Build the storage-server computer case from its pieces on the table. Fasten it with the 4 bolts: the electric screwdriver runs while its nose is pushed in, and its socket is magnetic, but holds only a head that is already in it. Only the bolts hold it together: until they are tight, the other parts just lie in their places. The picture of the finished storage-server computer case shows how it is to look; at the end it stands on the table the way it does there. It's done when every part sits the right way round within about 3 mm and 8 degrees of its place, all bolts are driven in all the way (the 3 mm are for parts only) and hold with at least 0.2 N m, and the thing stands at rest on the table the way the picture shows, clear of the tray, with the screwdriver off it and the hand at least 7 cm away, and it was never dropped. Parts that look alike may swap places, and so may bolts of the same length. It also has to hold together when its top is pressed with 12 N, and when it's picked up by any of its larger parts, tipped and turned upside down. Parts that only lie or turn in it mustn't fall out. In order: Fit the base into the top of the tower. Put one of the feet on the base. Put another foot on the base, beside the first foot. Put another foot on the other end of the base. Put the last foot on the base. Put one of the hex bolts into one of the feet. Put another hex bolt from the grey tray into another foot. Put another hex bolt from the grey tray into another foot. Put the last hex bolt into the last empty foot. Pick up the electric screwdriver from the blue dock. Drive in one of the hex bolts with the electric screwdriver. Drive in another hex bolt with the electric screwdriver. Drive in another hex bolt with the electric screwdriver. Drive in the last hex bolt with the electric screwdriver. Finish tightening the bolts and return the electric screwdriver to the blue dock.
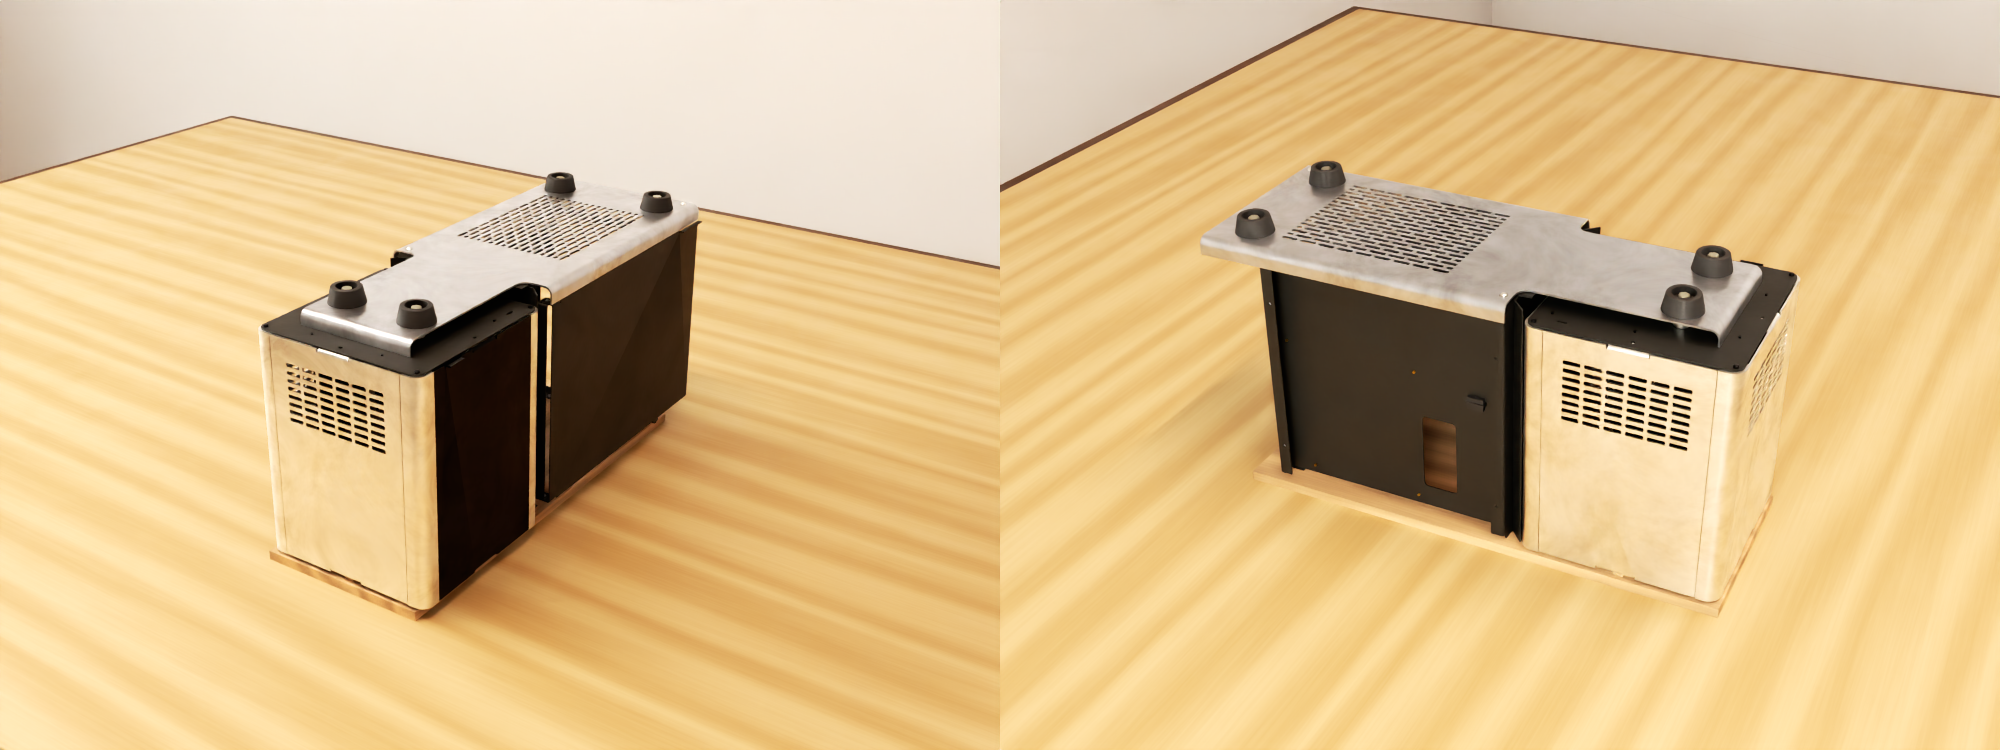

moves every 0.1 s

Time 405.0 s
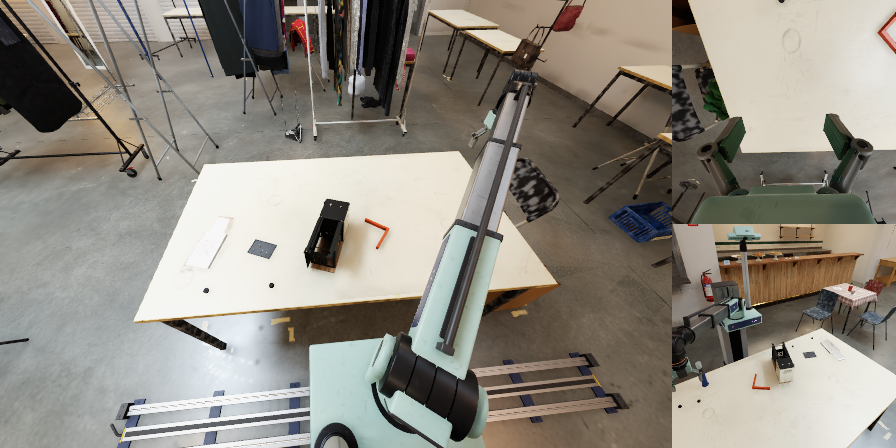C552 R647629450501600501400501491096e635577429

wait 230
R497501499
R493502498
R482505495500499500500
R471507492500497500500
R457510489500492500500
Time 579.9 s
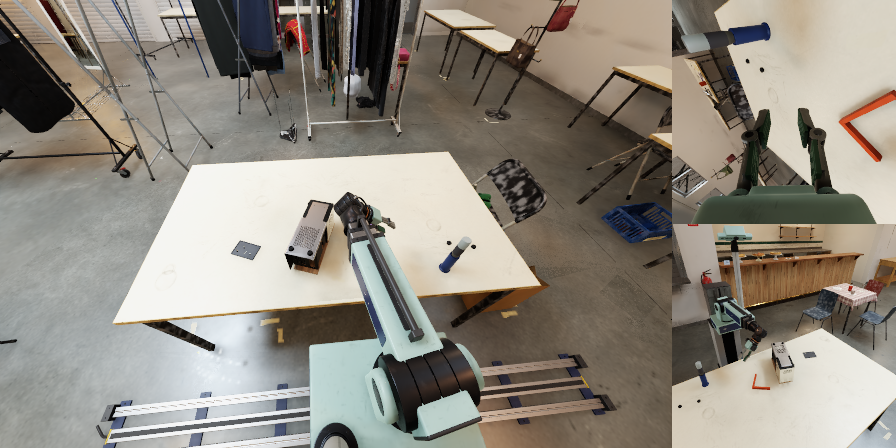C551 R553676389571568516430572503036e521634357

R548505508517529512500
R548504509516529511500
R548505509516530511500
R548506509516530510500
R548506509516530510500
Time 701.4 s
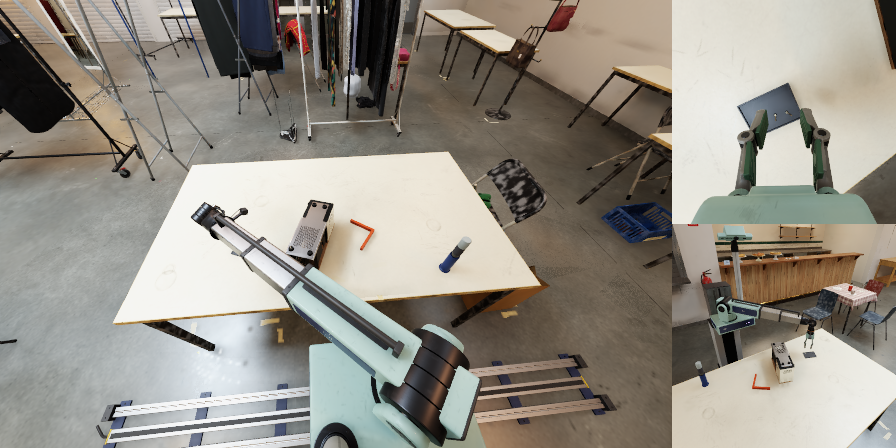C551 R403703389519596519578497437042e412645364

R487537504
R492530502
R496520501
R499512500
hold
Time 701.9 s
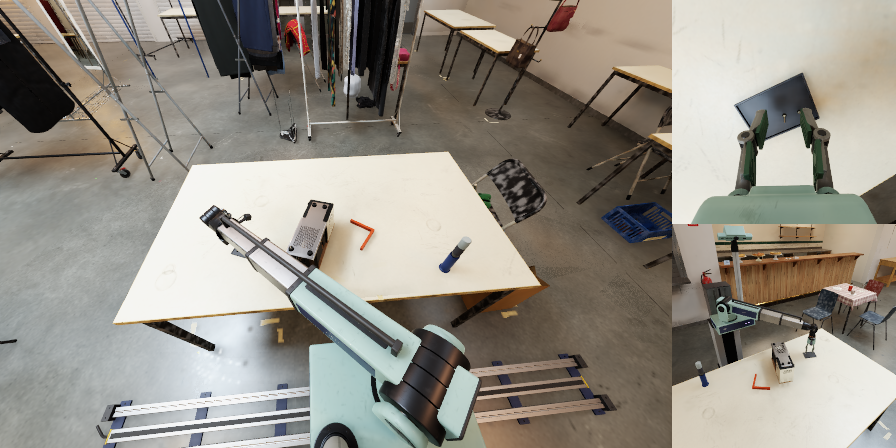C551 R400714390513598512578497437042e411654369

hold
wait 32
R500500500500500500468
R500502500
R500504499499500501500
R500508500
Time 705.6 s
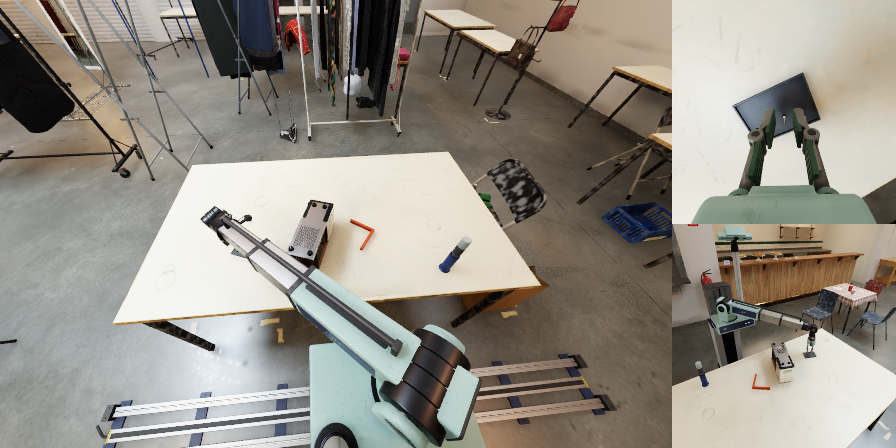C551 R400716390513599511578497437010e411655369

R501511500499499502500
R501512500499499503500
R501511500
R500508500499500502500
R500506500
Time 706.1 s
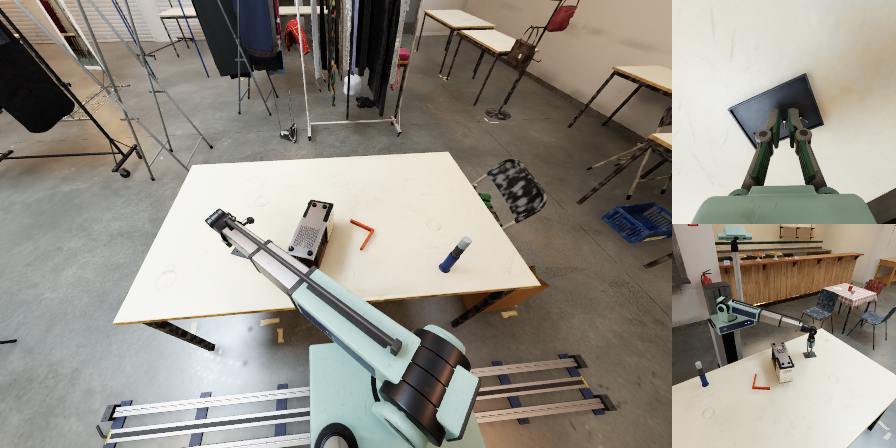C551 R400720390510599510578499438010e413658369

R500503500
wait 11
R500501500
R500503500
R500506500
R500506500
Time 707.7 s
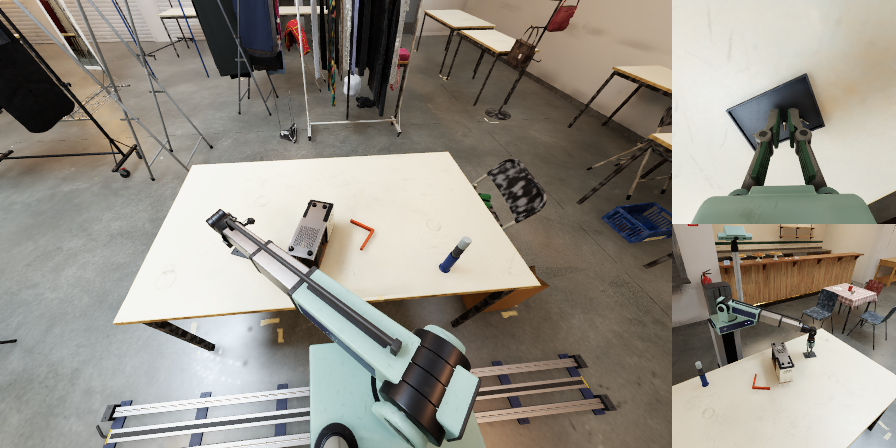C551 R400721390510599510578498438010e413659369

R500505500
hold
R500500500
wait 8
R500500500500500500490
hold
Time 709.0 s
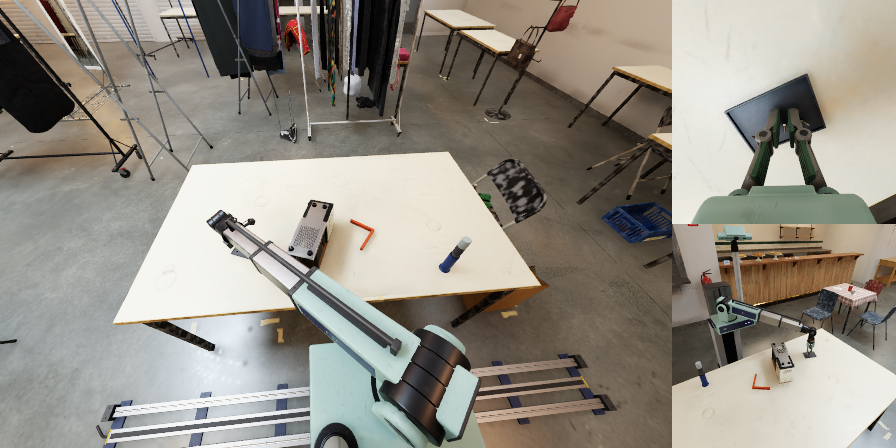C551 R400722390510599510578499438010e413660369

hold
hold
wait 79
R500498500
R501496500
R503487499500502502500
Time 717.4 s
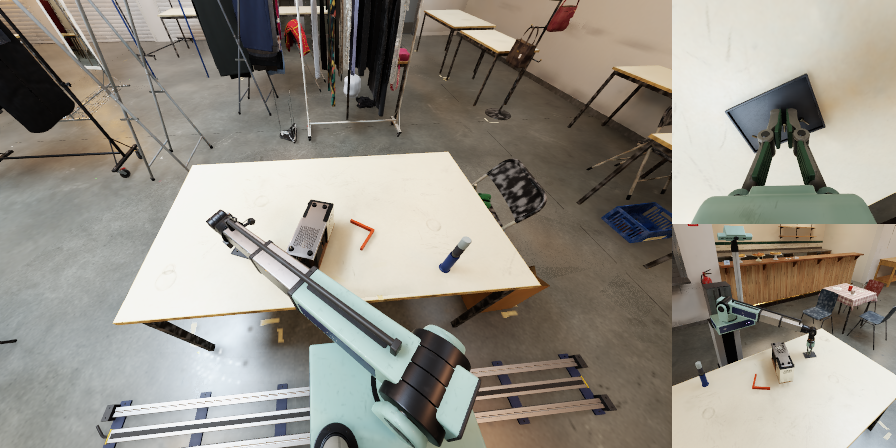C551 R400721390510599510578499438006e413659369

R506476497501504504500
R510467496499511506500
R513463495497519509500
R516464495494526511500
R519468495491531511500
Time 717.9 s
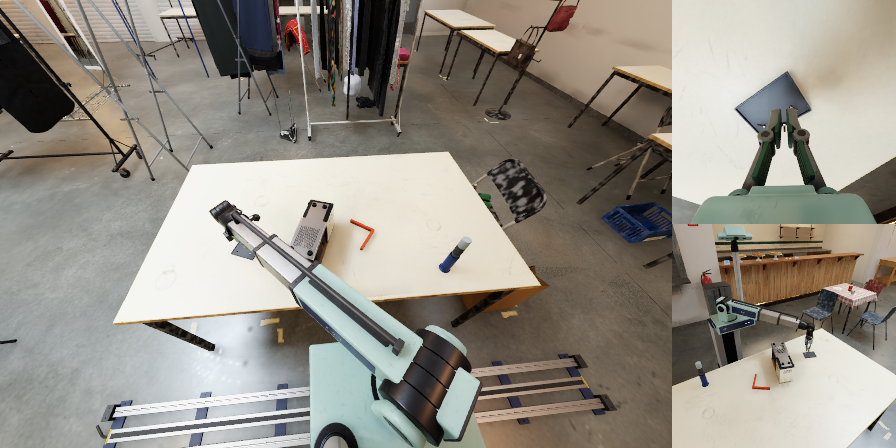C551 R405708389501600506563504422006e421649369

R521472495489533511500
R522475495488534510500
R523478494487534509500
R525480494486534508500
R526481493485533508500
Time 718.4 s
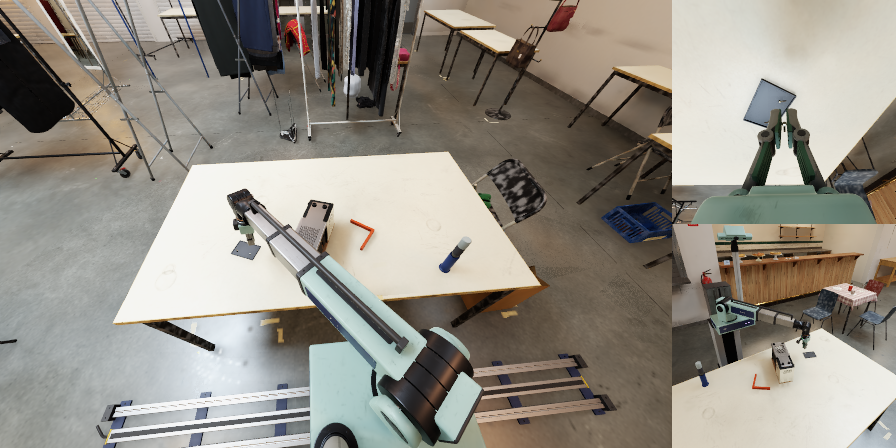C551 R414699386487599491521494402006e436640374

R527482493484533507500
R527482492483533507500
R527482492482533506500
R527482492482532506500
R528482491481532505500
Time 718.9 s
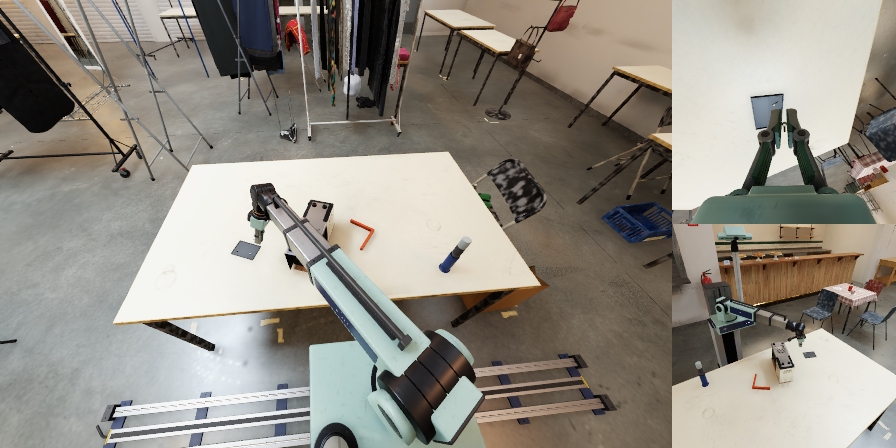C551 R424692384471593478479471407006e454637377

R528482490480531504500
R529482490479531504500
R529483490479530504500
R529483490478530504500
R529483491477529503500
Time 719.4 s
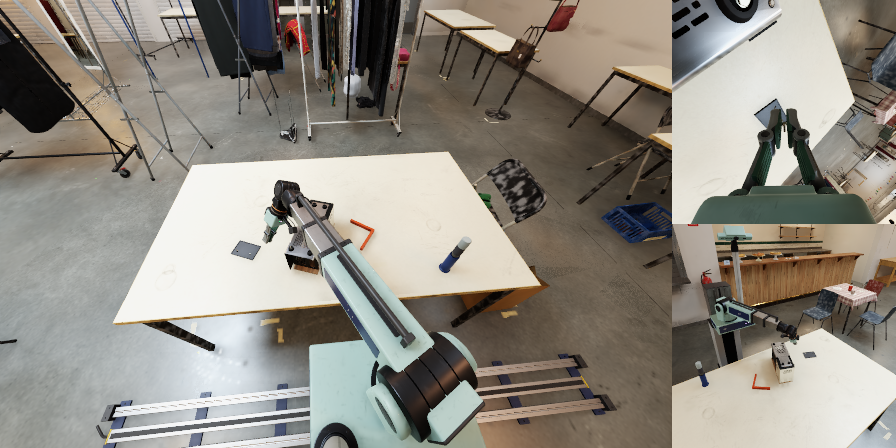C551 R436685380454583468447446435006e473635377

R529482491476528503500
R529482491476528503500
R530482491475527503500
R530483490474527503500
R529483491473526503500
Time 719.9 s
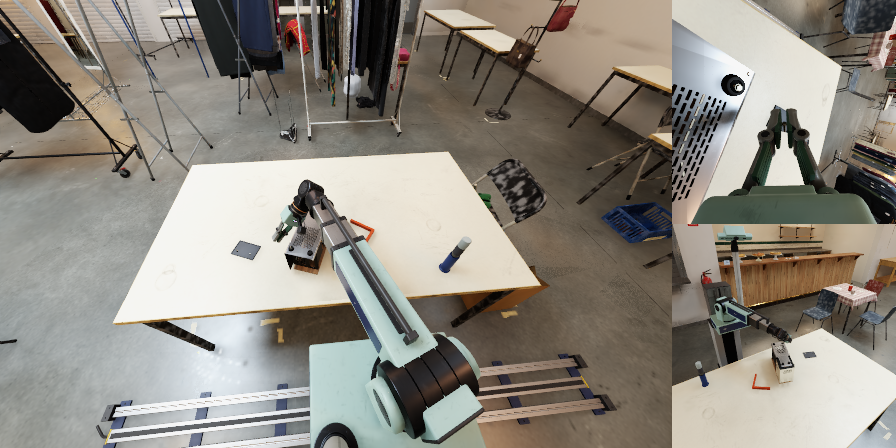C551 R447678376438569463432429481006e491636376

R529483491472525503500
R529483490472524503500
R530483490471523503500
R529483489471522504500
R529484490470521504500
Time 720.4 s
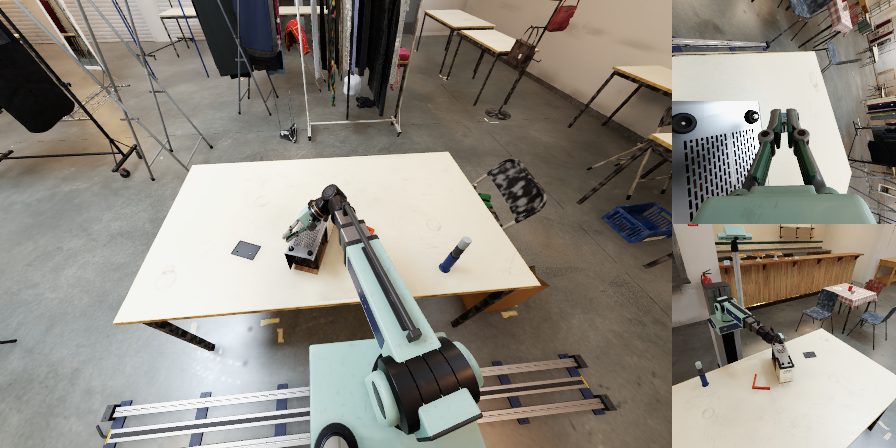C551 R459671373423551462437429531006e509638372

R529485490469520504500
R529487490468519504500
R528488490467518505500
R526489491466516505500
R524492491466515506500
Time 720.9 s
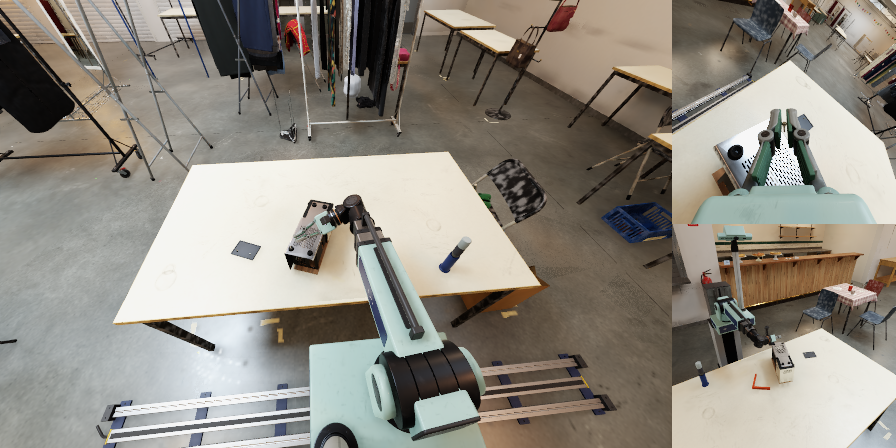C551 R469666369412532465453446570006e524644366

R523496492465513506500
R522500492465511506500
R520506493466509506500
R517513494469508505500
R514519495474506504500
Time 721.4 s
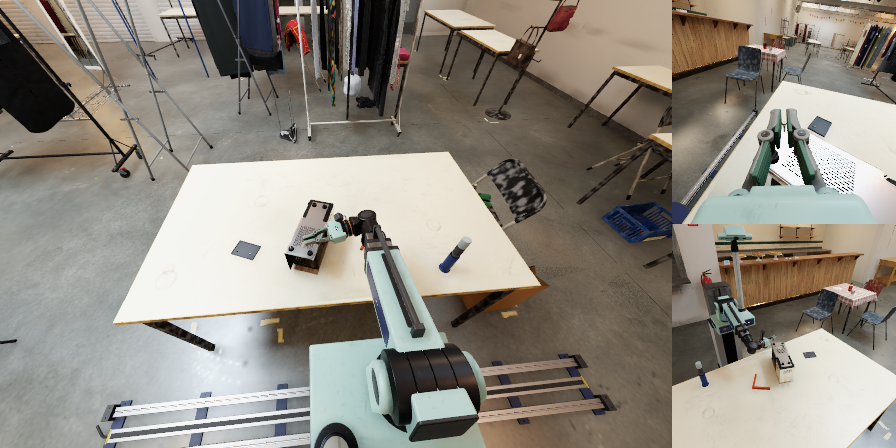C551 R478668366405508470469486594006e535654360

R511522496481504502500
R507519497488502500500
R504513498
R502507499
hold
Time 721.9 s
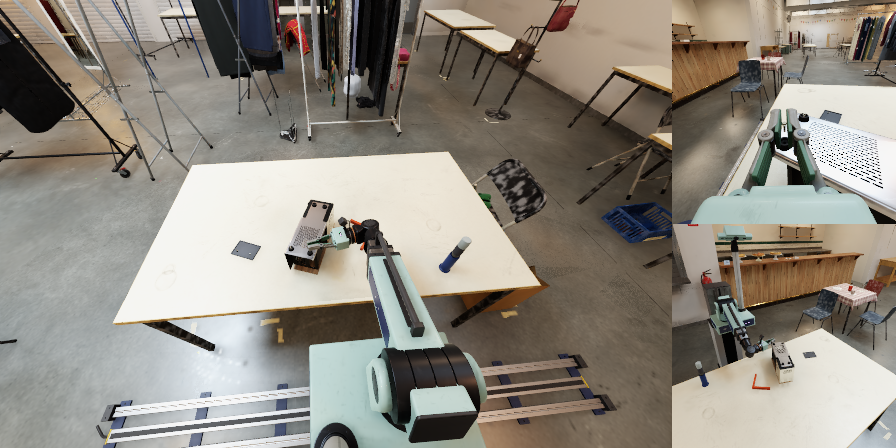C551 R481674365404503472472499596006e538663358

hold
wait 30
R500501500
R500502500
R500505500499501500500
R500508500
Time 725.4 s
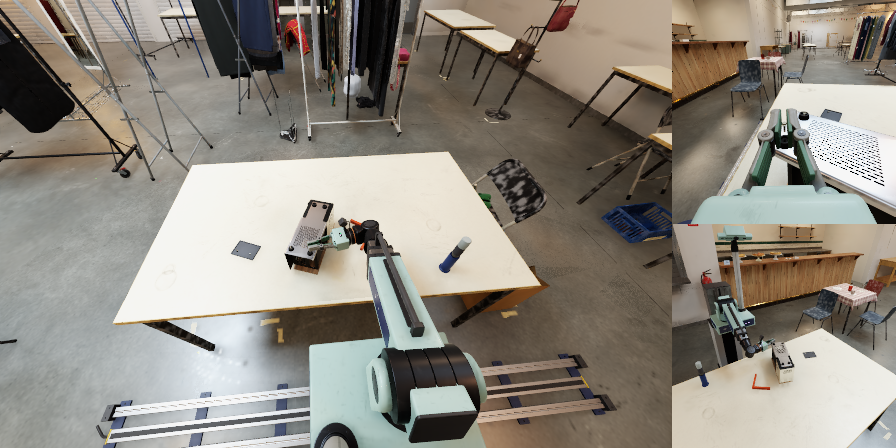C551 R481675365404503472472500596006e538663358

R500509500
R500508500499500500500
hold
R500503500
hold
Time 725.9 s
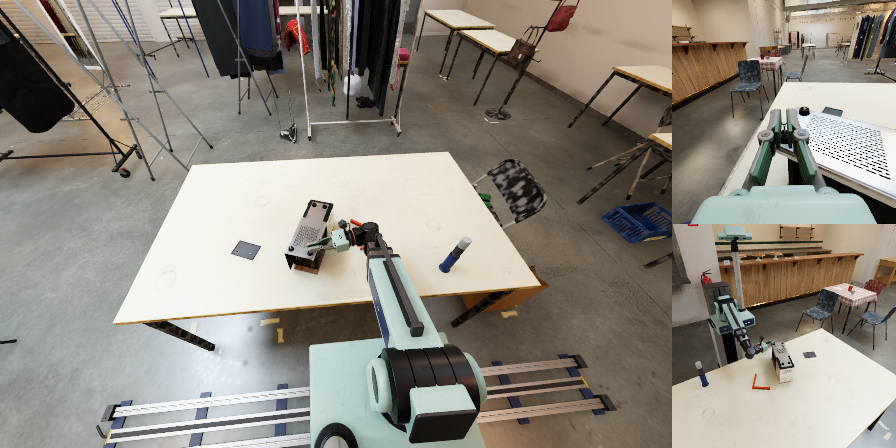C551 R481677365404503473473501596006e538666358

hold
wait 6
R501500500500500501500
R501500500499500502500
hold
hold
